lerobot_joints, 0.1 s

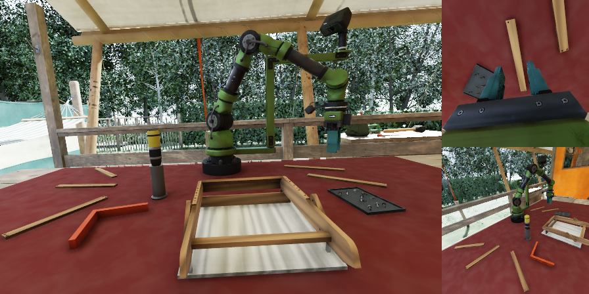R joints -50 26 22 100 -29 65 5, 167 390 112, 0 -1 -100, -80 59 0, 44. Camera 864 39 243, -99 -4 -16, -4 100 -5
{"j1.pos": -49.8, "j2.pos": 26.1, "j3.pos": 21.8, "j4.pos": 100.4, "j5.pos": -29.1, "j6.pos": 65.4, "j7.pos": 4.5, "grip.pos": 47}

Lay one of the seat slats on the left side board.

{"j1.pos": -50.8, "j2.pos": 30.9, "j3.pos": 20.8, "j4.pos": 99.0, "j5.pos": -29.8, "j6.pos": 61.6, "j7.pos": 6.7, "grip.pos": 47}
